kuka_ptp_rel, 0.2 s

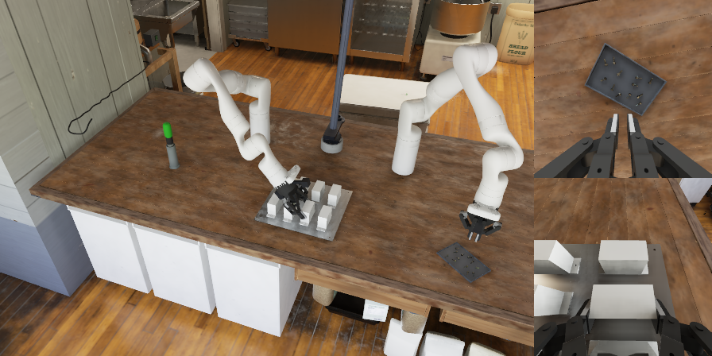R joints -9 61 -48 103 10 15 64, 497 25 52, 1 64 -77, 100 -2 0, 65. L joints -33 39 1 90 0 51 43, 485 606 106, -1 0 -100, -17 -99 0, 11. Camera 1689 368 1190, -72 -30 -62, -36 93 -3

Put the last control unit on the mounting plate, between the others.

R: PTP_REL {A1 0.06, A2 0.29, A3 0.14, A4 0.02, A5 0.11, A6 -0.26, A7 0.09}
R: GRIP(55.6)
